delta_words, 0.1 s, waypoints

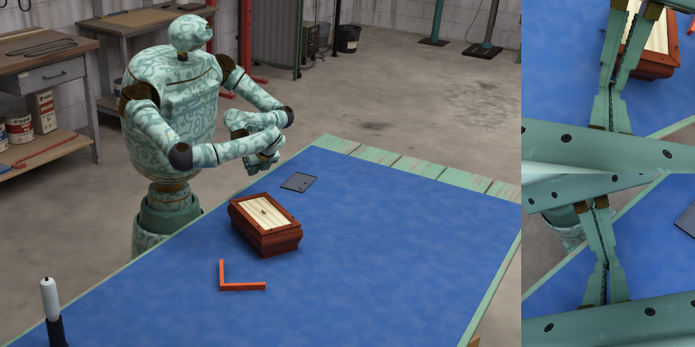R -2 937 1865, -26 81 53, 90 0 44, 6. L -11 952 1883, 32 69 -65, -90 -1 -44, 2. Base. Camera 1087, 1 45 89, 100 -2 0

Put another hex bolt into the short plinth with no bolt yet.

R right 0 tipaway 0 close 6 L down 1 tipleft 1 close 2 B500499500
